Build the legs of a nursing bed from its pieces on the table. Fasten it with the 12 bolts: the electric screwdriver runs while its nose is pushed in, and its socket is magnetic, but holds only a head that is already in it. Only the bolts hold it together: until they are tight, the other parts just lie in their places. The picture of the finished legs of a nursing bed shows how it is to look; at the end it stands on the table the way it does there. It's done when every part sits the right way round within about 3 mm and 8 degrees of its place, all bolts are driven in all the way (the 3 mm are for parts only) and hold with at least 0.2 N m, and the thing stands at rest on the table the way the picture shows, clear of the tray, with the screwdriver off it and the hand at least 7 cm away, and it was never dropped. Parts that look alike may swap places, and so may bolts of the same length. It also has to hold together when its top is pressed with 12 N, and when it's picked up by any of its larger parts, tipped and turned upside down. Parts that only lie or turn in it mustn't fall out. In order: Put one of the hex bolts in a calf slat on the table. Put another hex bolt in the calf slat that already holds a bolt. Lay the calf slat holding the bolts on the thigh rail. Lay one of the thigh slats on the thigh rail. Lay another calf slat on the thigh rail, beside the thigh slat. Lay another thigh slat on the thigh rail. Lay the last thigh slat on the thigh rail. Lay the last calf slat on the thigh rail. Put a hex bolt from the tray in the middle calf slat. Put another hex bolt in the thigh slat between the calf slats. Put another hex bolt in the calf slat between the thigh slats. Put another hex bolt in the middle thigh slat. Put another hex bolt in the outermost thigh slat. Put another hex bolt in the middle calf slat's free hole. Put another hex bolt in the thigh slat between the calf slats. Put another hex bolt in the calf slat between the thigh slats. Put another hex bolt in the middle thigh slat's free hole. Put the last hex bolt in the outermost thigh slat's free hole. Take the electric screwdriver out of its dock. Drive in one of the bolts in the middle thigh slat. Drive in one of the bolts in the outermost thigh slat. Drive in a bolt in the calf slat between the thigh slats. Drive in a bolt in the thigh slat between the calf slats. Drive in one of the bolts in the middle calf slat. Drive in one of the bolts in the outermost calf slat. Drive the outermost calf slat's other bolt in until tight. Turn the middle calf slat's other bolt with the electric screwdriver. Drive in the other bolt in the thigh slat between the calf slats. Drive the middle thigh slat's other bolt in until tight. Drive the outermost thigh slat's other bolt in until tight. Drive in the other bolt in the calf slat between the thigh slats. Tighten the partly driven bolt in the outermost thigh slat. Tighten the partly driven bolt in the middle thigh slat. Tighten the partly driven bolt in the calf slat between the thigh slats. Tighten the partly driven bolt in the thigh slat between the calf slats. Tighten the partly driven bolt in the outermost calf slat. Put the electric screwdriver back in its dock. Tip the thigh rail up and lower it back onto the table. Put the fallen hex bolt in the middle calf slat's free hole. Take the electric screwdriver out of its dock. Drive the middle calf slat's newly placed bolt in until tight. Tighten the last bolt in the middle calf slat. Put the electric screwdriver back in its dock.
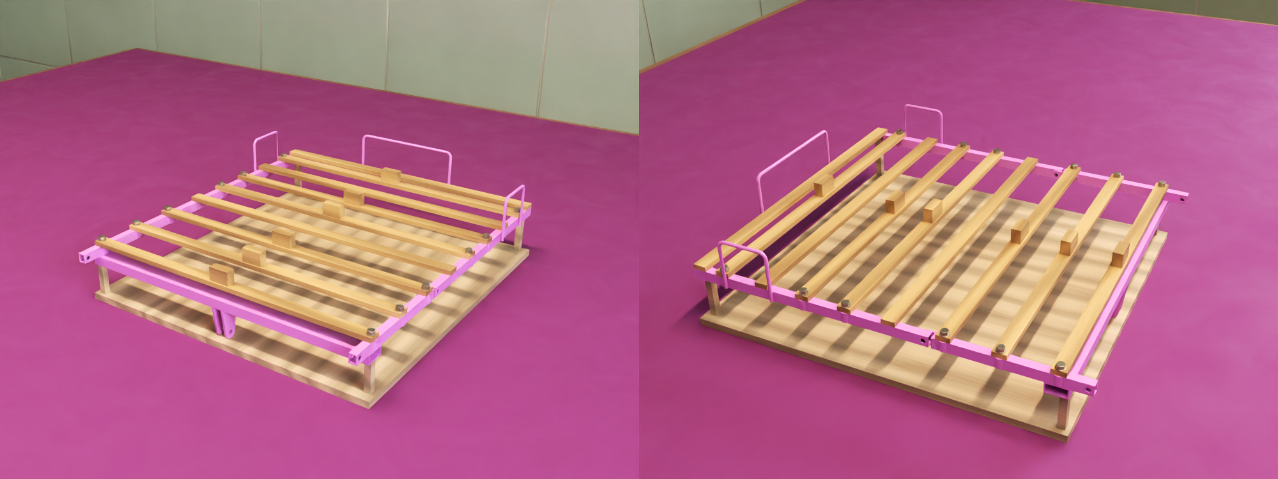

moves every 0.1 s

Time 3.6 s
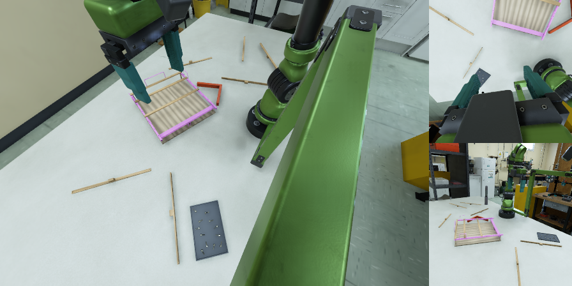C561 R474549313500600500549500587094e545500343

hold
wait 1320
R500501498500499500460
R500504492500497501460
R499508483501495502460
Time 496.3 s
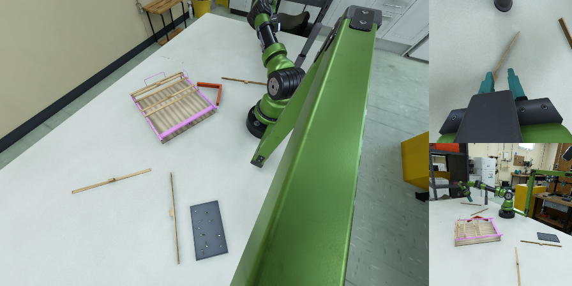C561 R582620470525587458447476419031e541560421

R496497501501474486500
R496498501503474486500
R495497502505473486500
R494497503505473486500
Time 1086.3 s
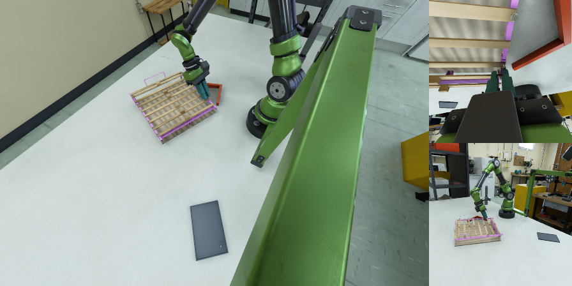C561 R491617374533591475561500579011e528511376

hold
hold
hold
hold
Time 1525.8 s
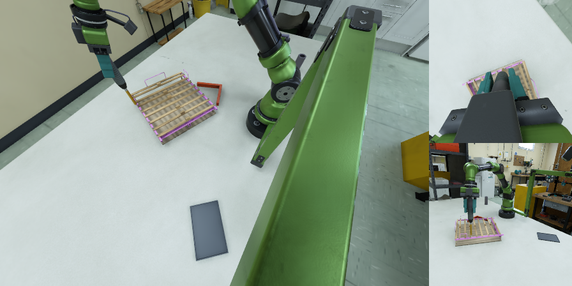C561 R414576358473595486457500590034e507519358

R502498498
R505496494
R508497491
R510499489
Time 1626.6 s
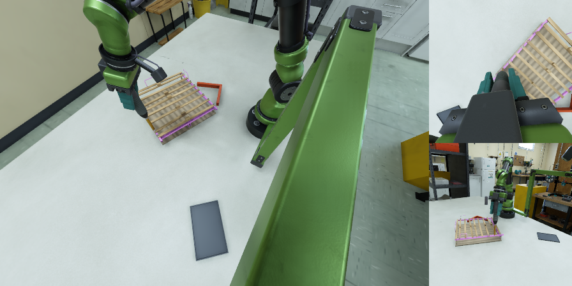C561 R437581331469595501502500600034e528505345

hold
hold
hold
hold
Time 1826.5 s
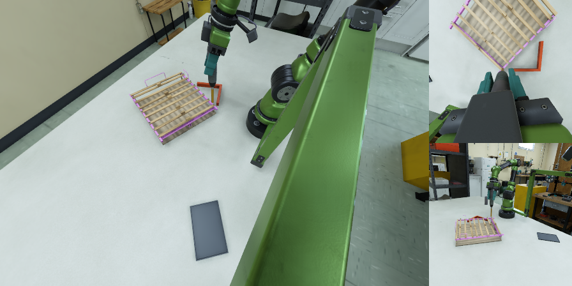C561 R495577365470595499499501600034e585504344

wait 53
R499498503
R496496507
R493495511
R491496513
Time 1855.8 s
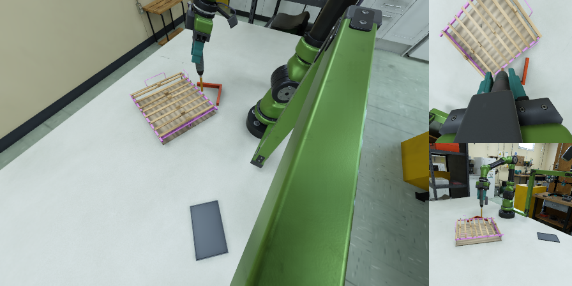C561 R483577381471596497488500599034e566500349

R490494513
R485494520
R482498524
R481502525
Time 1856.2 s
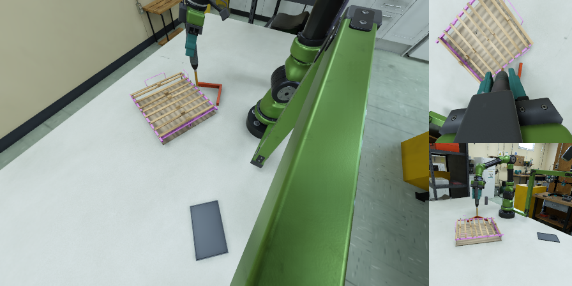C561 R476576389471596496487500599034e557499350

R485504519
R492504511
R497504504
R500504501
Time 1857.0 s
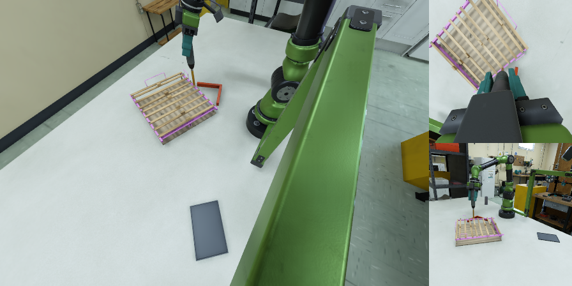C561 R473579394471596496488500599034e549500352

R501504500
R500504500
R501505500
R500506500
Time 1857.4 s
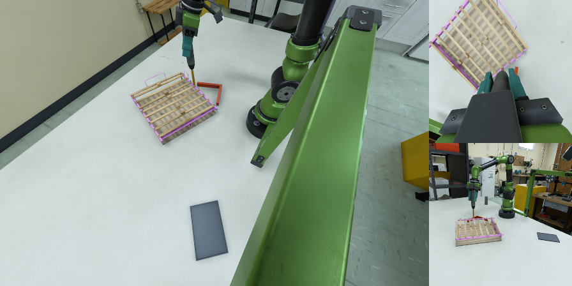C561 R473579394471596496488500599034e549500352

R501506500
R500505499
hold
hold
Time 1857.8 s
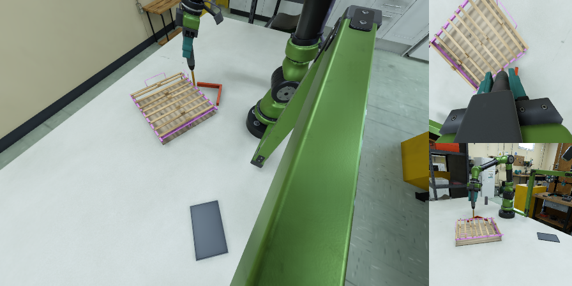C561 R473580394471596496488500599034e549500352

R500504500
R500505500
hold
hold
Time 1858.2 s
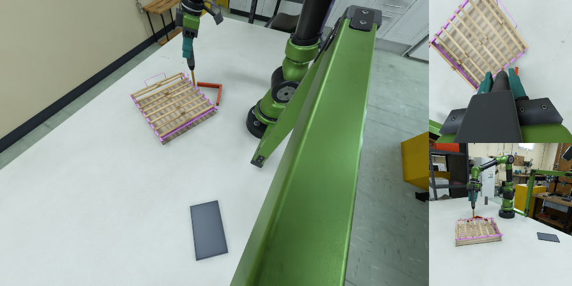C561 R473580394471596496488500599034e549500352

hold
hold
hold
R501505499
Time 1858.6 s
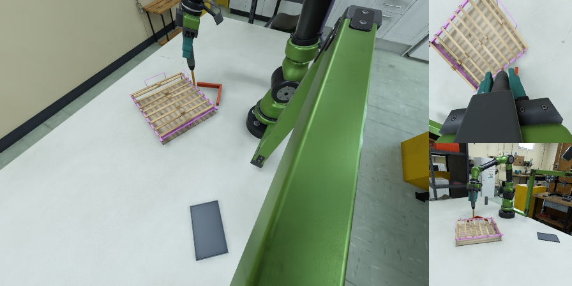C561 R473581394471596496488500599034e549500352

hold
hold
hold
hold
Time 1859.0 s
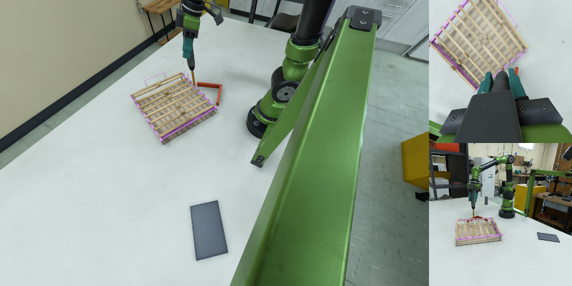C561 R473581394471595496488500599034e549500352

hold
hold
hold
hold
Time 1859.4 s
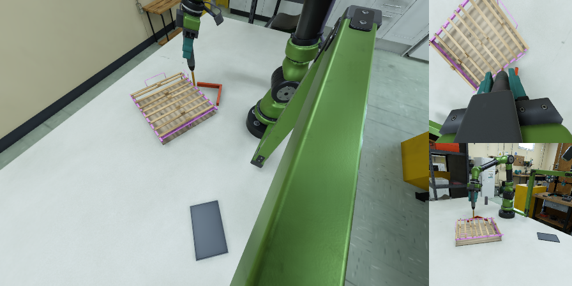C561 R473581394471595496487500599034e549500352

hold
R500504500
hold
hold
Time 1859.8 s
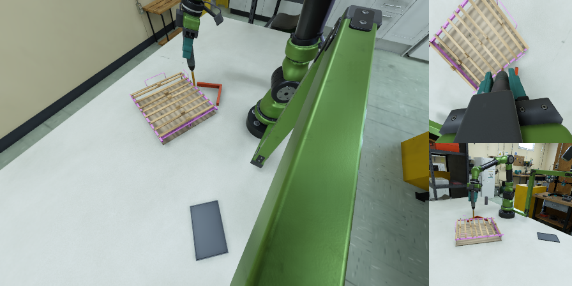C561 R473581394471596496487500599034e549500352

hold
hold
hold
hold
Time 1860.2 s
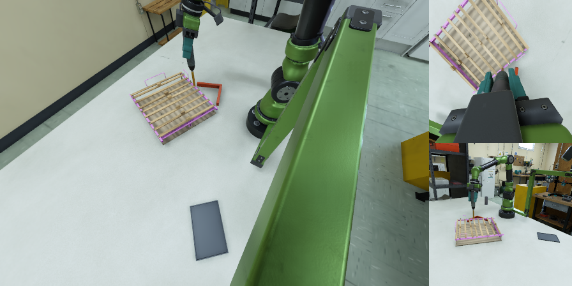C561 R473581394471596496488500599034e549500352

hold
hold
R500504499
hold
R500505499
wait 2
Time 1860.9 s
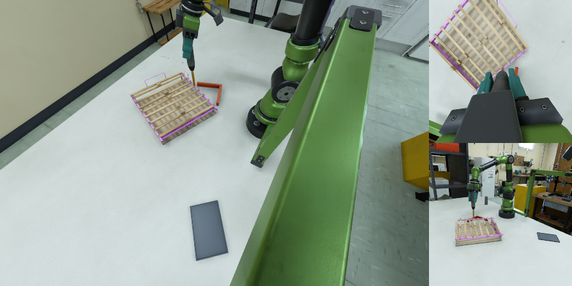C561 R473581394471596497488500599034e549500352

hold
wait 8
R500503500500499500500
R500499499500496500500
R501497499500495500500
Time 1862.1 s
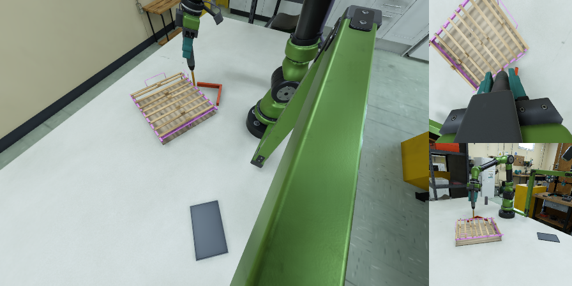C561 R473580394471596496485500599034e548500352

R501497499
R500496499500499500500
R500494499
R499493501
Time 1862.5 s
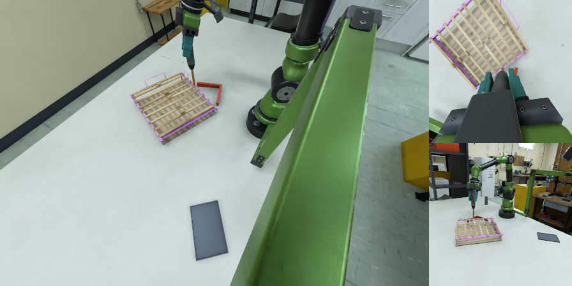C561 R473579393471596495482500598034e549500352

R497494505
R496495506
R498497503
hold
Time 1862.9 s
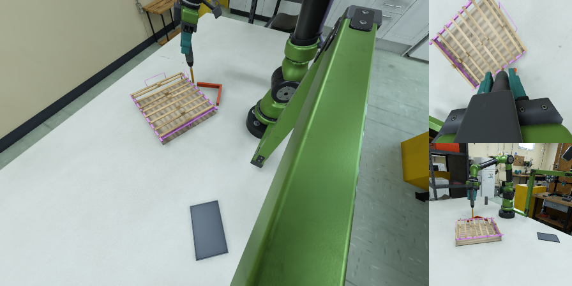C561 R472577395471596495482500598034e548500352

hold
hold
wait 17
R500495501
R499489502
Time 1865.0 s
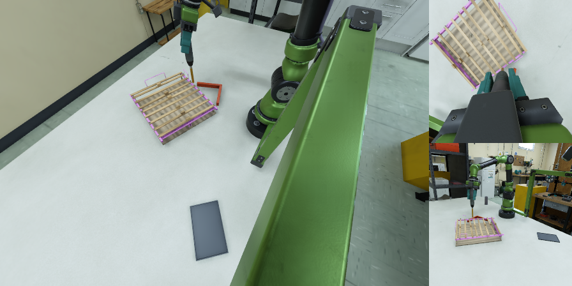C561 R472576395471596495482500598034e548500352

R494483507
R488481513
R481485522
R474491529
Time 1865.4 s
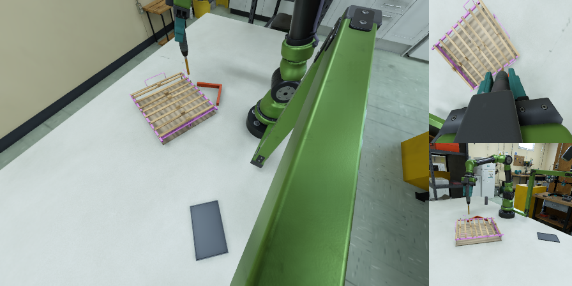C561 R467570400471596495482500598034e542501354

R474499529
R477507525
R485512517
R493515508
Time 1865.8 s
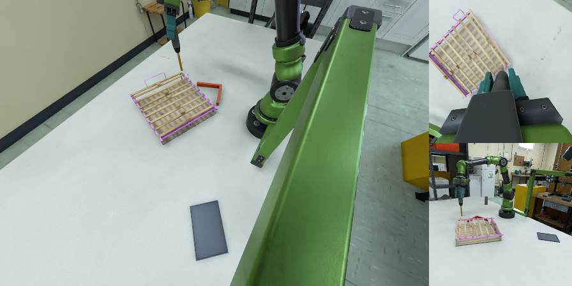C561 R457573411471596495482500598034e529506360

R499513502
R500508500
R500503500
hold
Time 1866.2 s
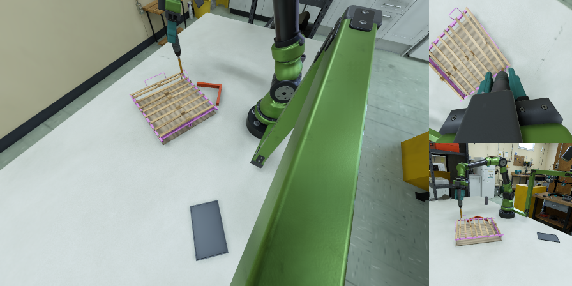C561 R457576411471596495482500598034e528506361

hold
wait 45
R500499502
R501499504
R501500506
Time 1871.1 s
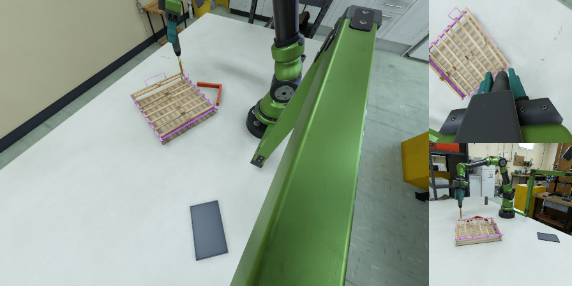C561 R457576412471596495482500598034e528506361

R501500507
R500501505
R500502502
R500503500
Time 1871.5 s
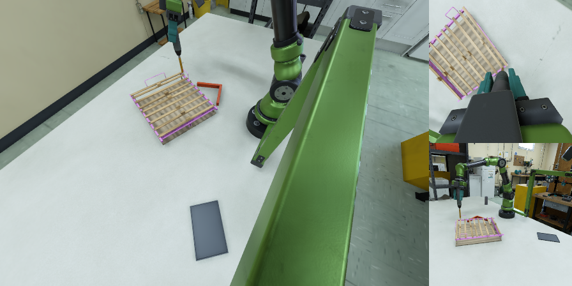C561 R457577414471596495482500598034e527507362

R500503500
R500502500
R501502500
R501503500
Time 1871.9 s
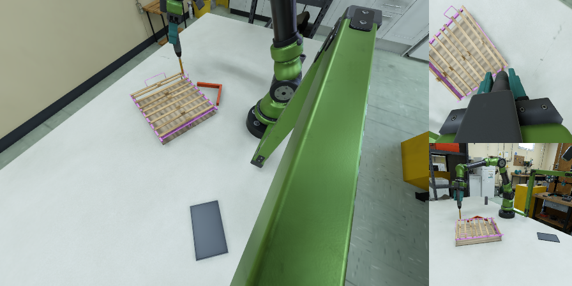C561 R457579414471596495482500598034e526507362

R500503500
R500503500
R500504499
R500505499
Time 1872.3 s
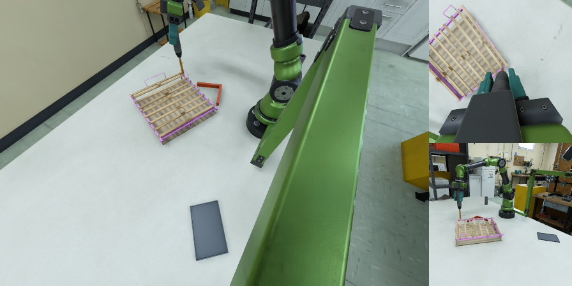C561 R457579414471596495482500598034e526507362

hold
R500505500
hold
hold
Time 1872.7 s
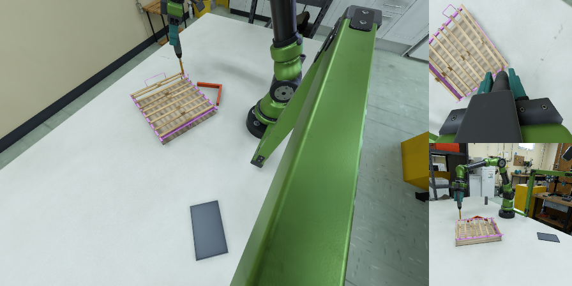C561 R457580414471596495482500598034e526507362

hold
hold
R500504501
hold
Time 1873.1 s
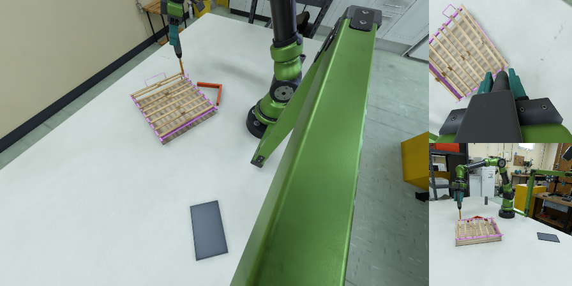C561 R457580414471596495482500598034e526507362

hold
hold
R500504500
hold
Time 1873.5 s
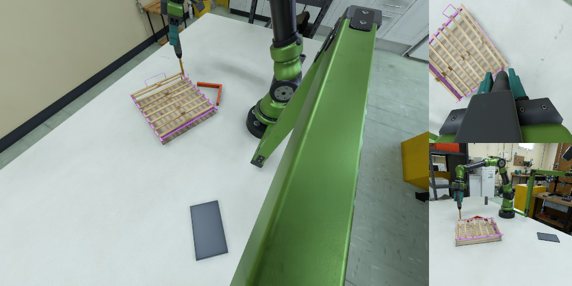C561 R457580414471596495482500598034e526507362

hold
hold
hold
hold
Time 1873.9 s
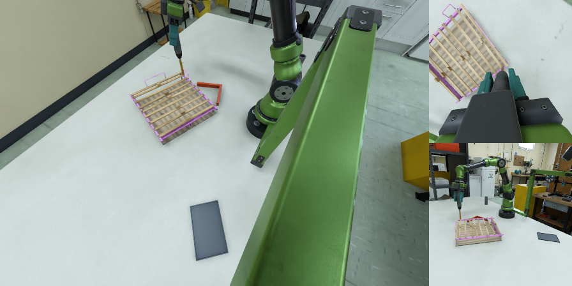C561 R457580414471596495482500598034e526507362

hold
hold
hold
R500504500
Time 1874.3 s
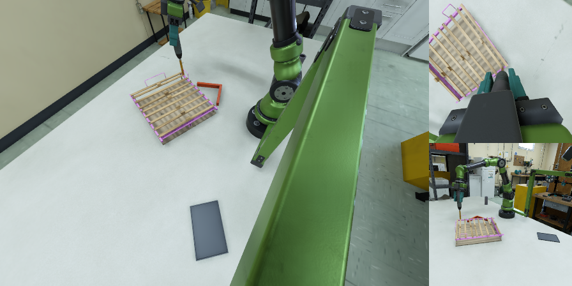C561 R457580414471596495482500598034e526507362

R499505500
R500504500
hold
hold
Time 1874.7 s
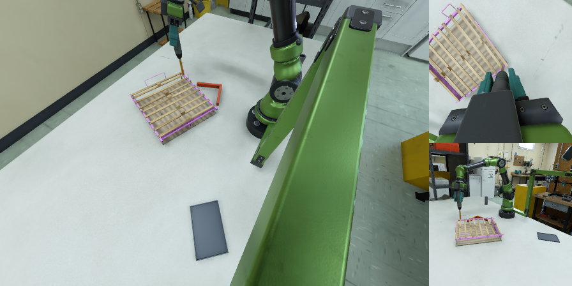C561 R457581414471596495482500598034e526507362

hold
hold
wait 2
R500504500
R500505500
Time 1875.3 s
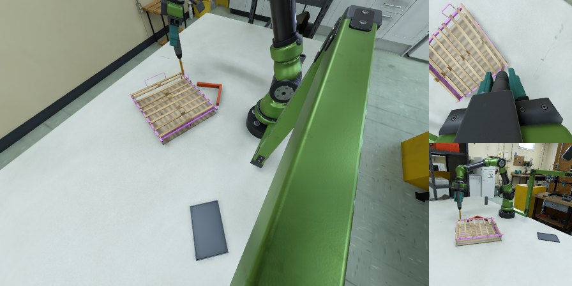C561 R457581414471596495482500598034e526507362

hold
hold
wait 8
R500503500500499500500
R500500500500496500500
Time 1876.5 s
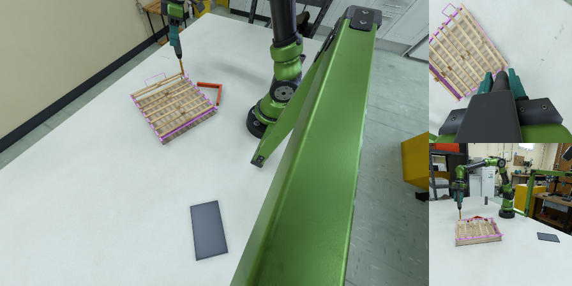C561 R457580414471596494481500598034e526507362

R500498499500495500500
R501498500
R501497500
R501495500500499500500
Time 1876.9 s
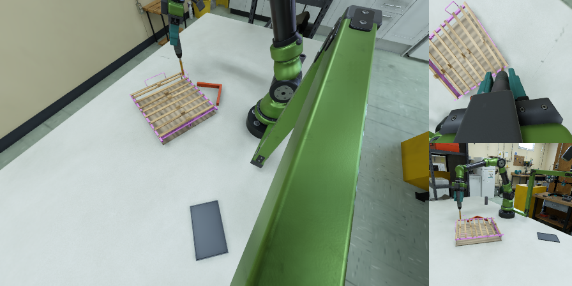C561 R458580414471596493477500597034e526507363

R500492501e498500497
R498492504500500500500
R496494506
hold
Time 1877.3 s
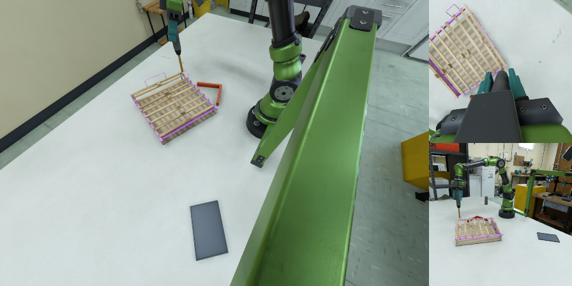C561 R457577416471596493477500597034e525508363

hold
hold
R500499500
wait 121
R501499501
R504497505500501500500
R509494510500502500500
